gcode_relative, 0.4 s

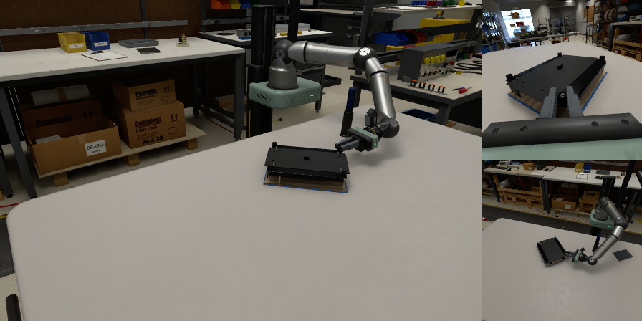R 615 -235 67, -17 -97 -15, -98 18 -1, 16. Base. Camera 1293 -1176 576, -72 53 -46, 59 81 1

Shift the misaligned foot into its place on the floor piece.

G91 G1 X0.0 Y0.0 Z0.0 A0.0 B0.0 C0.0 S0.0
